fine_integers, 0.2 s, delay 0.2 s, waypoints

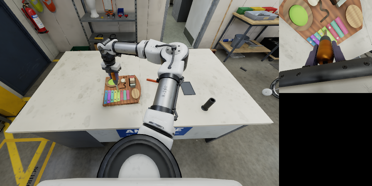R 765 173 189, 0 -1 -100, -34 -94 1, 34. Base. Head 0 52. Camera 245 0 683, 62 0 -79, 0 -100 0
76519,17265,18881,30859,-5343,86,3448,0,0,0,-6,9071

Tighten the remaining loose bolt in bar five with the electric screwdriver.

76523,17291,18410,30893,-5445,33,0,21,-60,2,-174,9071
